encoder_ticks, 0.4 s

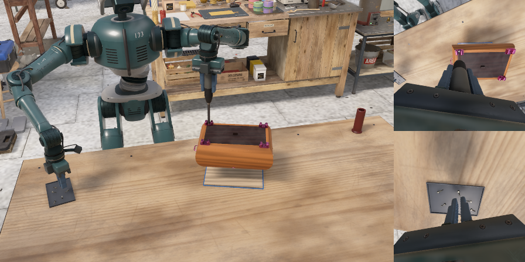R joints 78 42 -103 71 -91 68 -91, 536 -300 46, 0 0 -100, 86 51 0, 8. L joints 100 54 -78 95 98 -108 10, 466 289 351, 1 0 -100, 54 84 0, 32. Torso joints 406. Base. Camera 1783 12 994, -84 15 -53, 19 98 -3
2941,2525,875,2853,1009,2817,1015,8,3183,2663,1157,3128,3159,816,2165,32,406,0,0,2048

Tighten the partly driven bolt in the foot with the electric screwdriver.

2941,2523,875,2851,1010,2818,1014,9,3175,2664,1152,3127,3157,819,2162,0,406,0,0,2048
